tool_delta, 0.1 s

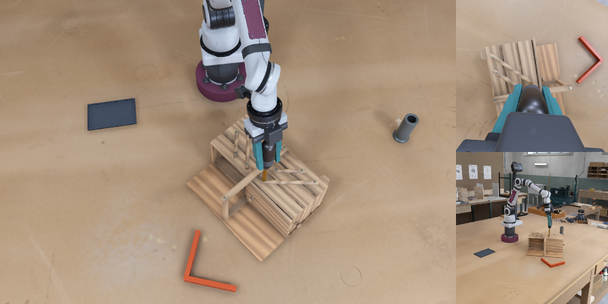R 80 845 457, 10 98 -18, -88 0 -47, 33. Camera 1090, -1 87 49, 100 1 0

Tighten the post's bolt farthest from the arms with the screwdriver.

R504510481500500500467
